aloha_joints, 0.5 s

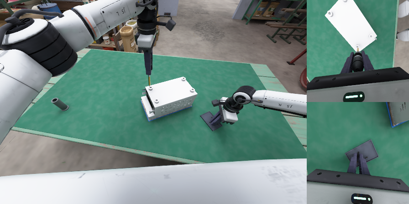R joints 77 70 -109 103 -103 61 -37, 387 -383 15, -1 1 -100, 96 -26 -1, 10. L joints 95 -4 -83 44 -91 98 -55, 571 -6 274, 0 -1 -100, -98 22 0, 30. Torso joints 394. Base. Camera 143 -4 593, 58 -3 -81, -5 -100 0
[1.662, -0.063, -1.444, 0.766, -1.592, 1.716, -0.960, 0.23, 1.344, 1.221, -1.904, 1.802, -1.790, 1.061, -0.654, 0.08, 0.394, 0.000, 0.000, 0.000]

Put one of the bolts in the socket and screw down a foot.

[1.663, -0.064, -1.443, 0.766, -1.592, 1.717, -0.960, 0.00, 1.342, 1.219, -1.905, 1.799, -1.791, 1.058, -0.655, 0.00, 0.394, 0.000, 0.000, -0.001]
